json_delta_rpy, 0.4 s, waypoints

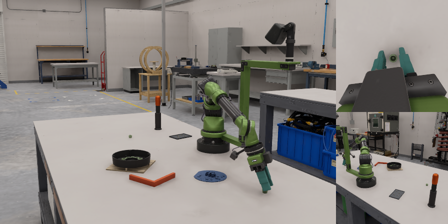R 118 575 31, -25 28 -93, 75 66 0, 33. Camera 932 1552 513, -39 -90 -17, -92 40 0

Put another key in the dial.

{"arm": {"position": {"x": 0.3, "y": -0.1, "z": -2.4}, "grip": 0.12}}
